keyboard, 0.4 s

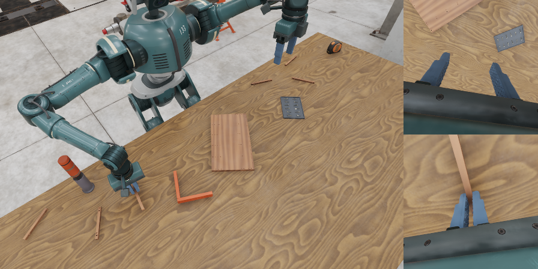R -310 813 430, 1 100 0, -87 1 -49, 8. L 237 462 712, -3 100 -2, 67 4 74, 69. Base. Camera 851, -5 76 64, 100 7 0

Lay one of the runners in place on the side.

R> d34 r30 w23 i4 e18 l3 x8 L> a24 f20 w3 k2 q25 j6 x25
